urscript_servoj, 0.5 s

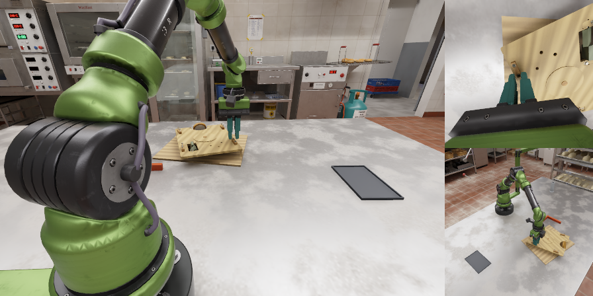R joints 19 43 -2 81 -16 66 -40, 472 -178 59, 0 0 -100, -1 100 0, 12. Camera -174 -122 314, 90 -2 -43, -3 -100 -1
servoj([0.3319, 0.7432, -0.0406, 1.4151, -0.2818, 1.1470, -0.7012])
rq_move(223)

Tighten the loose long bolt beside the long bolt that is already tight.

servoj([0.4358, 0.7400, 0.1311, 1.4301, -0.4225, 1.1403, -1.3638])
